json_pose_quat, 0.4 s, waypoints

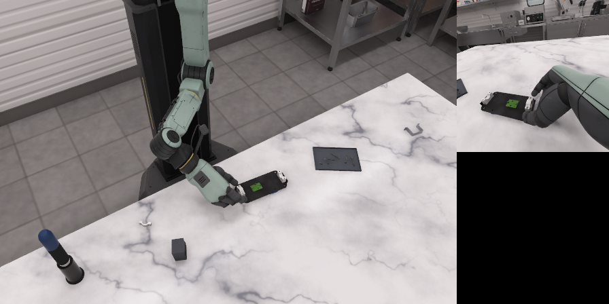R 471 -85 35, 11 65 -75, 99 -14 2, 27, tips 19 24 149, 20 89 150, 8 52 89, -13 49 79. Camera 1016 -461 996, -55 34 -76, 53 85 0
{"arm": {"position": [0.471, -0.085, 0.035], "rotation": [0.225, -0.705, -0.615, -0.273], "gripper": 0.027, "thumb": [0.019, 0.024, 0.149], "index": [0.020, 0.089, 0.150], "middle": [0.008, 0.052, 0.089], "ring": [-0.013, 0.049, 0.079]}}

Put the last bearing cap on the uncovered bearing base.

{"arm": {"position": [0.469, -0.093, 0.054], "thumb": [0.020, 0.024, 0.149], "index": [0.019, 0.088, 0.150], "middle": [0.007, 0.053, 0.089], "ring": [-0.013, 0.048, 0.079]}}
